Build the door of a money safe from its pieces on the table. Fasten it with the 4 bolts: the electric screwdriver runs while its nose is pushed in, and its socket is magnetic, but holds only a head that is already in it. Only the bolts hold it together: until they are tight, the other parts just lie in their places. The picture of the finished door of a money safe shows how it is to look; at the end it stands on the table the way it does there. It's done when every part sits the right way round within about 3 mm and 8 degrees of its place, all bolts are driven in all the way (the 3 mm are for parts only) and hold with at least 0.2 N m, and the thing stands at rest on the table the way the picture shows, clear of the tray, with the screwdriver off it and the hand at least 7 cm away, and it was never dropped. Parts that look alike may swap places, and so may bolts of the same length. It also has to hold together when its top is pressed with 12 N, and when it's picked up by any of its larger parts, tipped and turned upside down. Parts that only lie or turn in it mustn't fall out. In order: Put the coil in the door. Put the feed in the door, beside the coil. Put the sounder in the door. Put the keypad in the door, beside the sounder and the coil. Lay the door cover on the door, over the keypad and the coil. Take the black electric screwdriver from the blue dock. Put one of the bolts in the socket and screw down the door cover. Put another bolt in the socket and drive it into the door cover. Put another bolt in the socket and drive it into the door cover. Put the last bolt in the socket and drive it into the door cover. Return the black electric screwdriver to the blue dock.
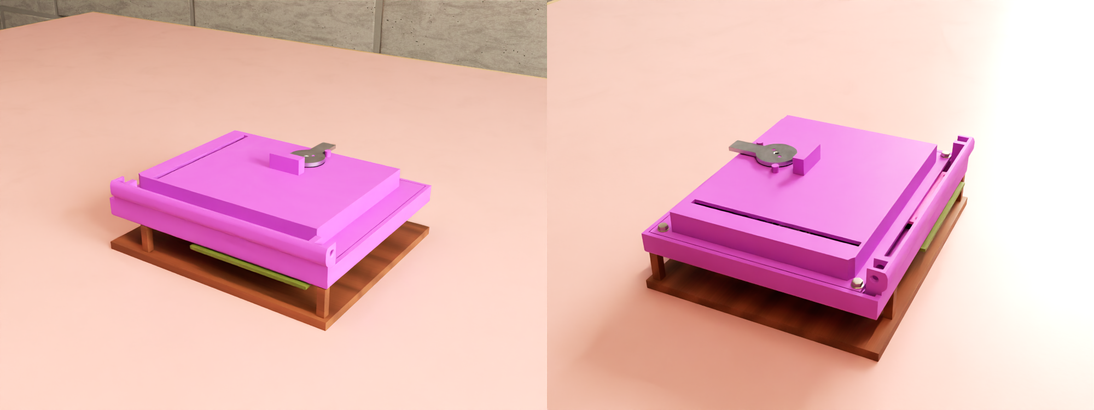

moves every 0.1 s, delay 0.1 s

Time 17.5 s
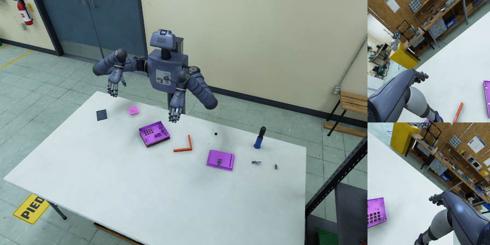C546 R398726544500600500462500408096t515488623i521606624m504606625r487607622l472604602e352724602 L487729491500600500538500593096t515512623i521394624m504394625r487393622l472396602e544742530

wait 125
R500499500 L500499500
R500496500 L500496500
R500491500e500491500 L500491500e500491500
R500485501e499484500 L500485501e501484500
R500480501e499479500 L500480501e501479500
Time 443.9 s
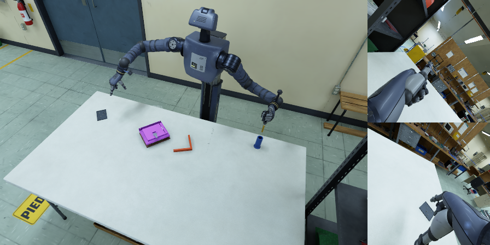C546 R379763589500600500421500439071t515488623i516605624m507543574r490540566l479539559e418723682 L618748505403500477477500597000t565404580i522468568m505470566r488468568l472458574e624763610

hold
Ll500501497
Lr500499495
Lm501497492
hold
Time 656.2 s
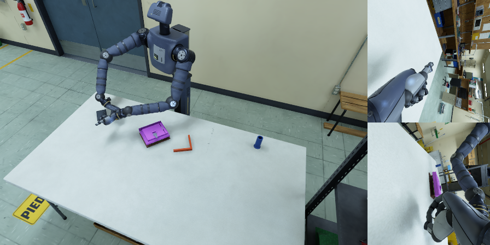C546 R374813563513579441598480494000t517540606i519551608m506545563r490543556l478541551e355722643 L350775535407482531534432565000t565405580i522468566m505471562r489472562l472462571e480767559

hold
hold
hold
hold
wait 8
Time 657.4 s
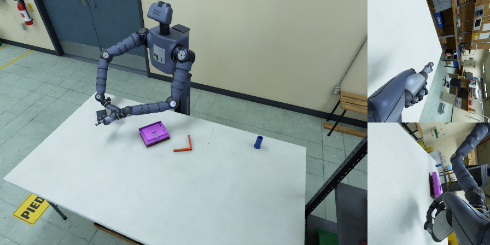C546 R374813563513579441598480494000t517540606i519551608m506545563r490543556l478541551e355722643 L350775535407482531534432565000t565405580i522468566m505471562r489472562l472462571e480767559

hold
hold
hold
hold
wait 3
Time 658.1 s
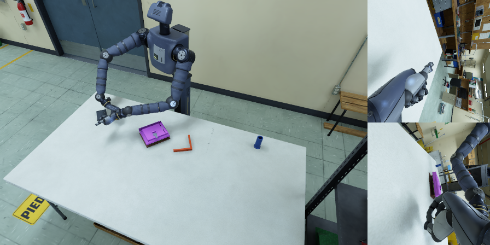C546 R374813563513579441598480494000t517540606i519551608m506545563r490543556l478541551e355722643 L350775535407482531534432565000t565405580i522468566m505471562r489472562l472462571e480767559

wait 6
L500497497
L498491492
L499485485
L505480480499500499500
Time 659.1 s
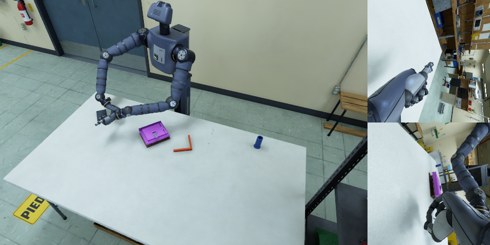C546 R374813563513579441598480494000t517540606i519551608m506545563r490543556l478541551e355722643 L350774534407482531534432565000t565405580i522468566m505471562r489472562l472462571e480766558

L513480482498500499500
L520487490498501499500e520495487
L527493497497502500500
L533495500496502500500
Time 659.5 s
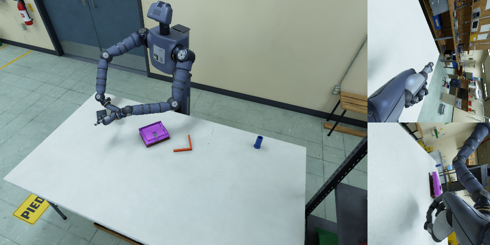C546 R374813563513580441598480494000t517540606i519551608m506545563r490543556l478541551e356722643 L356766527407483532534434566000t565405580i522468566m505471562r489472562l472462571e488762551

R503500503500501500500e497502507 L535495502495501500500
R508500509500502499500 L532495503495501500500
R517497511499505498500i501496497e489501522 L531494505495501501500
R530489505496509496500t501500499i500500498m500498503r500498502l501499502 L536492508493502502500
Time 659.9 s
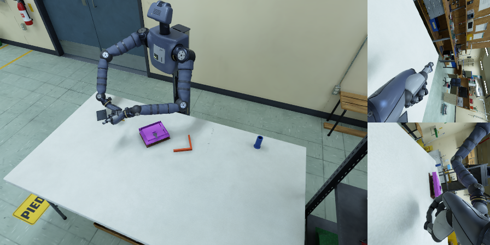C546 R376813564513579441597479493000t517540606i519551608m506545563r490543556l478541551e354722646 L369765527407485534536438570000t565405580i522468566m505471562r489472562l472462571e499764550

R541482499496512495500t500496500i499506499m500499508r500498506l501498506 L541489511491502502500
R547479496498514495500t500494500i499508500m500499509r500498508l500499505 L545486514490502503500
R545481495501515495500t500495501l500499503 L547486516489501504500
R538486494504513495500m500499503r500500504l500500502 L547487518489501504500
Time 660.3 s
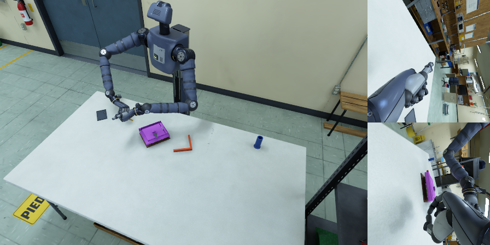C546 R392806564507576436593472477000t517537606i519556607m506544570r490541562l479540556e350723656 L386761531408487538539449576000t565405580i522468566m505471562r489472562l472462571e517764551

R535490493507511495500m500500502 L546489520489502504500
R535492493510511494500m500500502l500500502 L545491521488502504500
R537492493513512493500 L545493522487502505500
R538491493517512491500 L545495523487502505500
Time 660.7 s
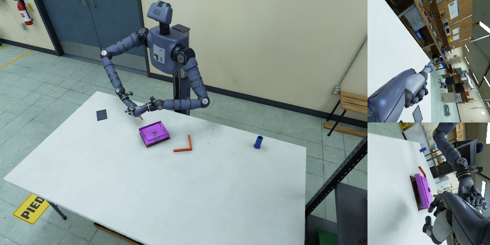C546 R410801561502584445583469454002t517535606i518560608m506543574r490541566l479539559e352726653 L409756541410488542543467584000t565405580i522468565m505471562r489472562l472462571e543760560

R537490494520512489500l500500501 L544498524487502505500
R534491494521511489500 L544501525487502505500
R528493495518509490500 L544503525488502505500
R521495496514507492500 L543504524488501505500
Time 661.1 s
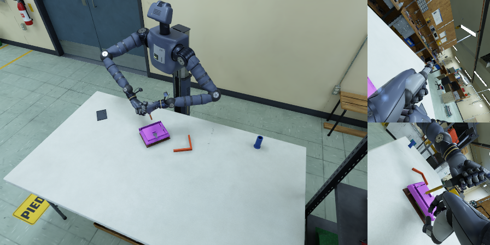C546 R426798559509595471569473432002t517535606i518560608m506543574r490541566l478539560e358718638 L429755551412490546547487587000t565405580i522468565m505471562r489472562l472462571e562751569

R513497498509504495500 L539505522488501505500e528479526
R505499500504502498500 L532509519490502504500
R501500500 L522512513494501503500
L509514506
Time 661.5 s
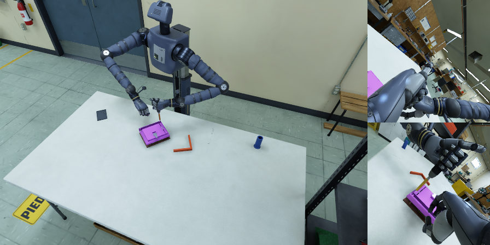C546 R431797558514597482563477426002t517535606i518560608m506543574r490541566l478539560e360715634 L445758560413492549549504587000t565405580i522468565m505471562r489472562l472462571e571744578

L502512501499500500500
L500506499
L500502500
hold
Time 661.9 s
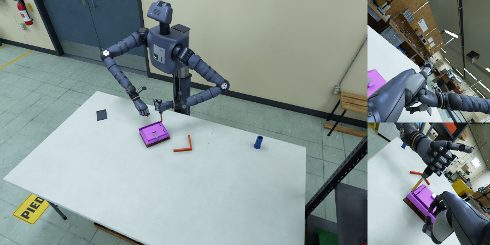C546 R430797558514597481563477426002t517535606i518560608m506543574r490541566l478539560e360715634 L446762560413492549549505587000t565405580i522468565m505471562r489472562l472462571e571745579

hold
hold
hold
hold
L500499500499500500500
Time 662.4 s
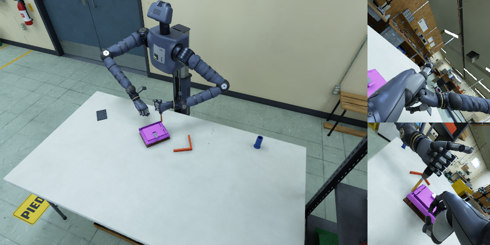C546 R431797558514597481563477426002t517535606i518560608m506543574r490541566l478539560e360715634 L446762560413492549549505587000t565405580i522468565m505471562r489472562l472462571e571745579

hold
hold
hold
hold
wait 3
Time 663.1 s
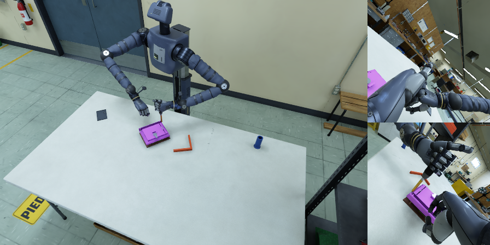C546 R431797558514597481563477426002t517535606i518560608m506543574r490541566l478539560e360715634 L446762560413492549549506587000t565405580i522468565m505471562r489472562l472462571e571745579

hold
hold
hold
hold
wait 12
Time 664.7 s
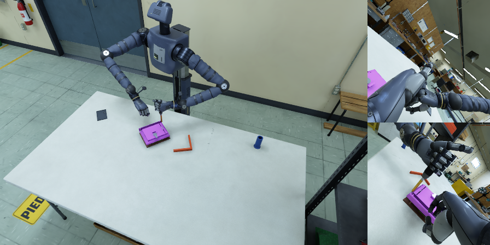C546 R431797558514597481563477426002t517535606i518560608m506543574r490541566l478539560e360715634 L446762560413492549549506587000t565405580i522468565m505471562r489472562l472462571e571745579

hold
hold
hold
hold
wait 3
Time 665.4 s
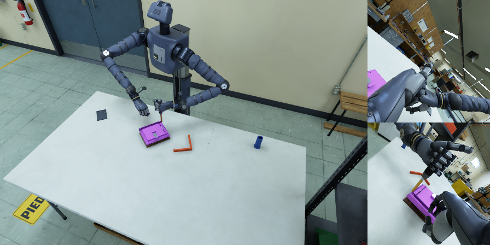C546 R431797558514597481563477426002t517535606i518560608m506543574r490541566l478539560e360715634 L446762560413492549549506587000t565405580i522468565m505471562r489472562l472462571e571745579

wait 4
L500501500
L500504500
L499505500
L497504499
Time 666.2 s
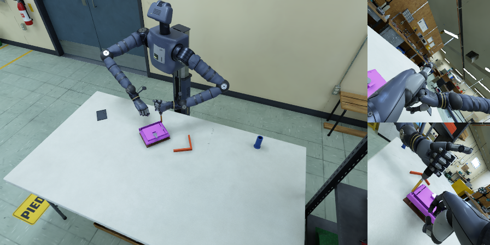C546 R431797558514597481563477426002t517535606i518560608m506543574r490541566l478539560e360715634 L446763560413492549549506587000t565405580i522468565m505471562r489472562l472462571e571745579

L497503499
L497501501
hold
L499500500
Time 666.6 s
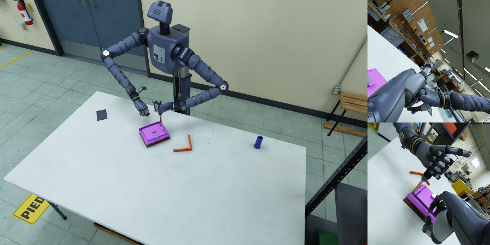C546 R431797558514597481563477426002t517535606i518560608m506543574r490541566l478539560e360715634 L445765560413492549549506587000t565405580i522468565m505471562r489472562l472462571e570747578

L499500499
L499500499
L500500498
L501500498
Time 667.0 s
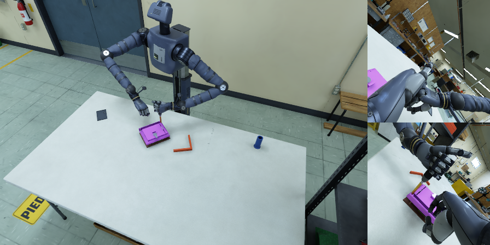C546 R431797558514597481563477426002t517535606i518560608m506543574r490541566l478539560e360715634 L444765560413492549549506587000t565405580i522468565m505471562r489472562l472462571e569747578

L502500499
L502500501
L501500502
L500499502
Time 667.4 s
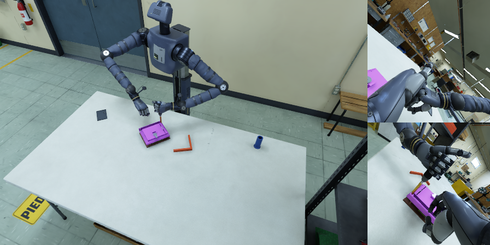C546 R430797558514597481563477426002t517535606i518560608m506543574r490541566l478539560e360715634 L445765560413491549549505587000t565405580i522468565m505471562r489472562l472462571e569747578

L499499502
L498500501
L498500500
L499500499
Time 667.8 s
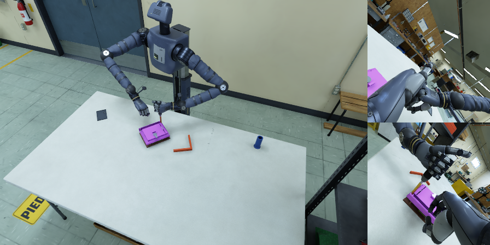C546 R431797558514597481563477426002t517535606i518560608m506543574r490541566l478539560e360715634 L444765560413492549549506587000t565405580i522468565m505471562r489472562l472462571e569747578

L501499498
hold
L502500500
hold
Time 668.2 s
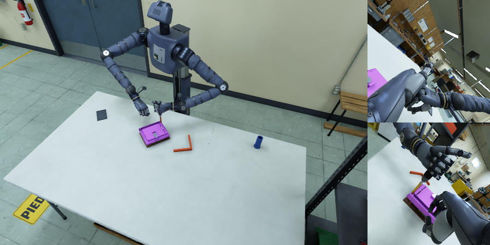C546 R431797558514597481563477426002t517535606i518560608m506543574r490541566l478539560e360715634 L445765560413492549549506587000t565405580i522468565m505471562r489472562l472462571e569747578

L501500501
L499500502
hold
L499500500
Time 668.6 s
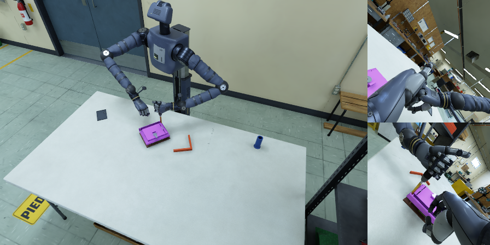C546 R431797558514597481563477426002t517535606i518560608m506543574r490541566l478539560e360715634 L445765560413491549549506587000t565405580i522468565m505471562r489472562l472462571e569747578

hold
hold
L500501500
hold
hold
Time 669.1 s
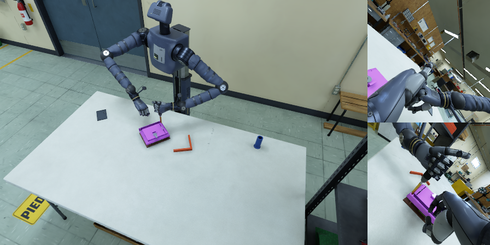C546 R431797558514597481563477426002t517535606i518560608m506543574r490541566l478539560e360715634 L445766560413492549549506587000t565404580i522468565m505471562r489472562l472462571e569747578

L500499500
hold
hold
hold
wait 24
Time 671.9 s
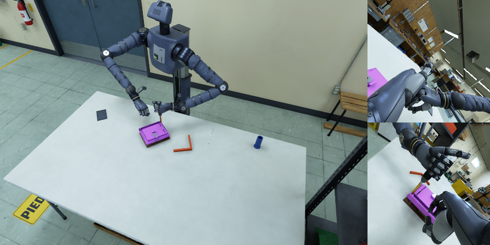C546 R431797558514597481563477426002t517535606i518560608m506543574r490541566l478539560e360715634 L445766560413492549549506587000t565405580i522468565m505471562r489472562l472462571e569747578

hold
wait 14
R499495501 L500500500
R497486501499501500500 L501501500
R490483503497503500500 L501502500
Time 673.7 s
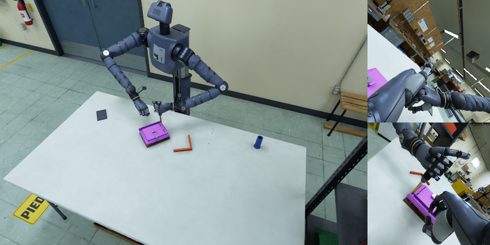C546 R430796558513597481563477426002t517535606i518560608m506543574r490541566l478539560e359714635 L445766560413492549549506587000t565405580i522468565m505471562r489472562l472462571e569747578

R481487507495505501500 L500503501
R473491511494507502500 L500505501
R468492512493509502500 L500506500
R467493512493509502500 L500506499
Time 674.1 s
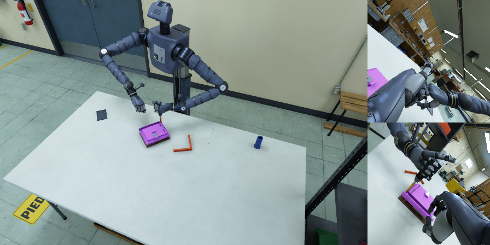C546 R421790562509596472557472422002t517535606i518560608m506543574r490541566l478539560e352721651 L445767560413492549549506587000t565405580i522468565m505471562r489472562l472462571e569747578

R469494511493508503500 L501506499
R469493512493509503500 L502507498
R465491514493511504500
R464491514494510505500 L501507498
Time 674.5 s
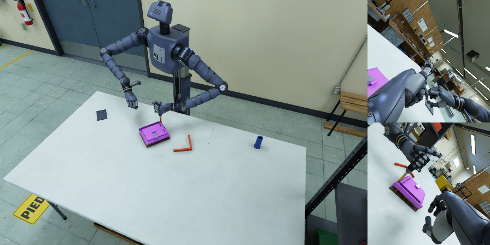C546 R408787566502593463548467419002t517535606i518560608m506543574r490541566l478539560e349727665 L445767560413492549549507587000t565405580i522468565m505471562r489472562l472462571e569748578

R468493511495509504500 L501507499
R470494510495509504500 L501507498
R467494513495510505500 L501508498
R465493515496510505500
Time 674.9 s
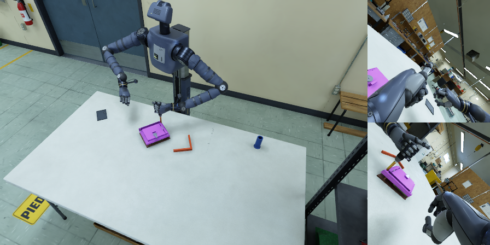C546 R391783573488588455537462415002t517535606i518560608m506543574r490541566l478539560e349731685 L444768560413493549549507587000t565405580i522468565m505471562r489472562l472462571e569748578

R468493514497510505500
R469493513498510505500 L502508498
R469492513499510505500e499492521
R468492514500510505500 L502508498
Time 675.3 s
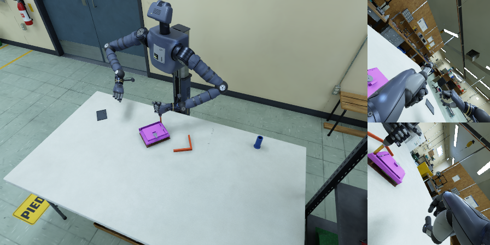C546 R378780579477586454528460413002t517535606i518560608m506543574r490541566l478539560e350731694 L444768560413493549549507587000t565405580i522468565m505471562r489472562l472462571e569748578

R469492514501510505500
R469493514502510505500
R470493514502510505500
R470493515503511504500
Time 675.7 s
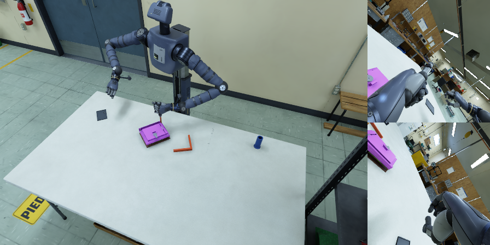C546 R364776586464584459517463409002t517535606i518560608m506543574r490541566l478539560e350727702 L444768561413494549549507587000t565405580i522468565m505471562r489472562l472462571e569748578

R468493517504511504500
R467492517505511504500
R471493515505510503500
R472492515505510503500
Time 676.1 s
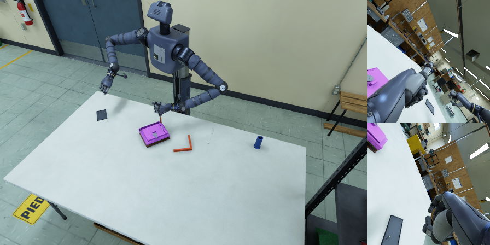C546 R350773595453583470504469405002t517535606i518560608m506543574r490541566l478539560e350723708 L444768560413493549549507587000t565405580i522468565m505471562r489472562l472462571e569748578

R468491519507512503500e499485508
R468491520508512502500
R472492517507510501500
R472492517507510501500
